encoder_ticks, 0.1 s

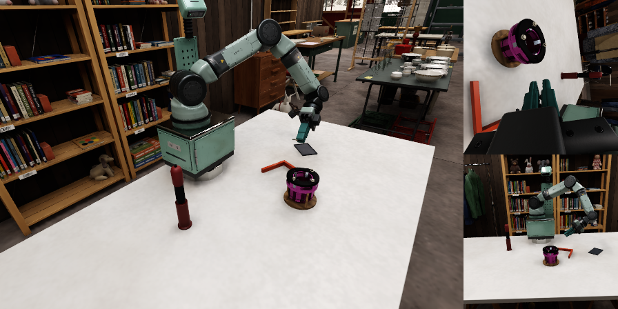R joints -67 60 -24 90 -24 75 61, 370 196 185, 14 -85 -52, -7 -53 85, 8. Camera 724 -660 628, -55 67 -50, 78 63 -3
1291,2726,1775,3070,1776,2904,2743,8

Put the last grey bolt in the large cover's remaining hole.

1269,2789,1689,3049,1818,2931,2955,0
